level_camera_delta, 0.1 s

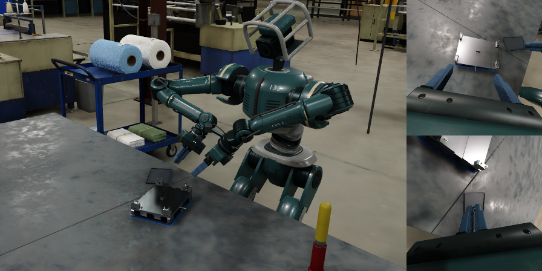R -85 715 1650, -59 78 -19, -75 -62 -23, 6. L 14 608 1349, -61 74 27, 40 0 92, 90. Base. Camera 816, 1 34 94, 100 -3 0

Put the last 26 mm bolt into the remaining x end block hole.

R512492475477519503494 L500500500
